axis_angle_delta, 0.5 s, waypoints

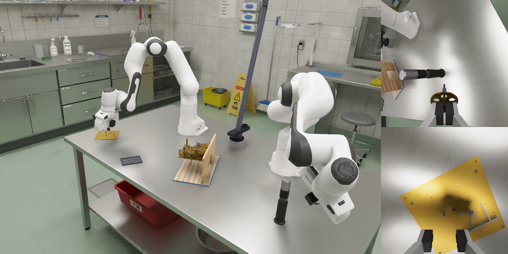R 505 -669 48, 4 -16 -99, -95 -31 1, 31. L 549 697 236, -55 -34 -76, 22 82 -53, 2. Camera 1508 967 858, -68 -62 -39, -68 73 3

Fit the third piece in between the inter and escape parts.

right position: 0.0 0.0 0.0
left position: 3.0 -9.0 7.9; rotation: -0.40 -0.45 -0.80 34.6; gripper: 0.0
